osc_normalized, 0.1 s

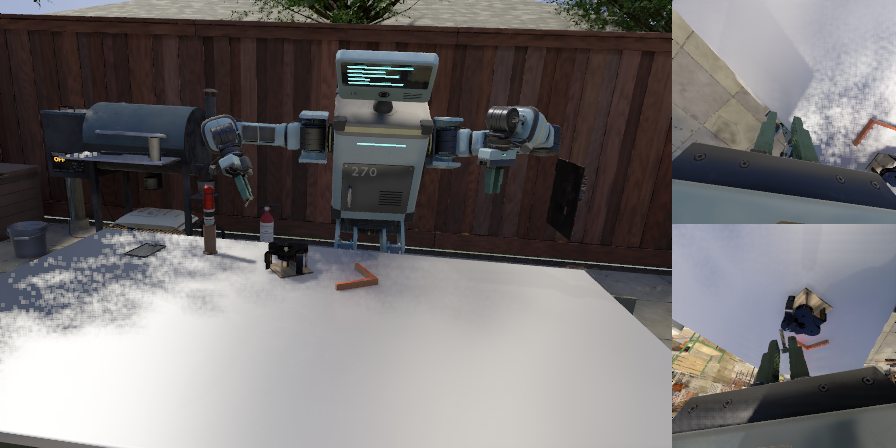R 444 -418 217, 41 42 -81, -91 27 -31, 13. L 422 323 271, 0 0 -100, 52 -86 0, 22. Base. Camera 1757 -139 522, -96 0 -28, -2 100 5

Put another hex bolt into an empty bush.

[0.013, 0.141, -0.028, 0.118, 0.022, -0.037, 1.00, 0.000, 0.000, 0.000, 0.000, 0.000, 0.000, 0.61, 0.000, 0.000, 0.000]
